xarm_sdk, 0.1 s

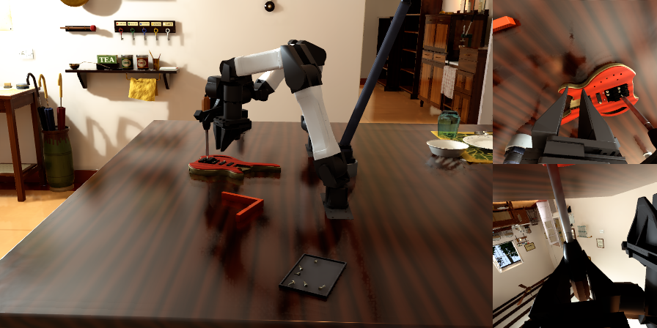R 465 -34 928, 72 68 -14, -69 72 0, 27. L 402 97 871, 3 -2 -100, 60 -80 3, 24. Camera 263 1599 1262, 4 -96 -28, -100 -4 1
right.set_servo_cartesian([464.8, -33.9, 928.2, -178.4, 82.2, -134.8])
right.set_gripper_position(310)
left.set_servo_cartesian([401.6, 97.1, 871.1, 178.4, -0.6, 36.7])
left.set_gripper_position(272)

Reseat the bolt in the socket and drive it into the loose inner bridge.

right.set_servo_cartesian([464.4, -34.5, 925.1, -178.4, 82.2, -134.8])
right.set_gripper_position(196)
left.set_servo_cartesian([401.3, 97.3, 871.0, 178.3, -0.7, 36.7])
left.set_gripper_position(270)
